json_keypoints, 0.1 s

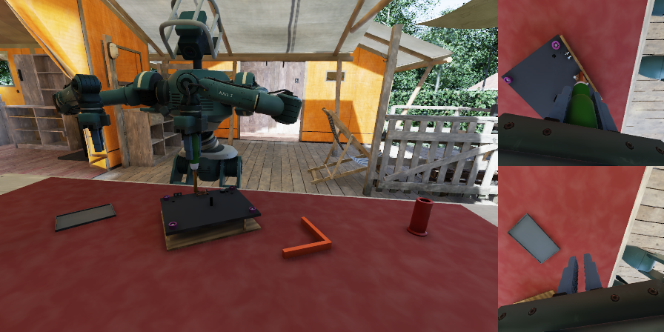R 351 -260 183, 0 1 -100, -94 -34 -1, 12. L 388 93 186, 1 1 -100, -97 25 0, 34. Base. Camera 1069 346 370, -95 -11 -30, -12 99 2
{"right": {"points": [350.7, -262.0, 303.0, 365.8, -255.0, 183.1, 336.1, -265.9, 182.9]}, "left": {"points": [387.7, 91.7, 305.9, 362.3, 99.6, 185.9, 414.5, 85.8, 186.0]}, "base": [0.0, 0.0, 0.000]}

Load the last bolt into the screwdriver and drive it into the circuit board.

{"right": {"points": [351.1, -261.8, 303.0, 366.2, -254.9, 183.1, 336.4, -265.8, 182.9]}, "left": {"points": [387.9, 91.8, 302.0, 378.4, 95.9, 182.1, 397.8, 90.8, 182.0]}, "base": [-0.1, 0.1, 0.000]}
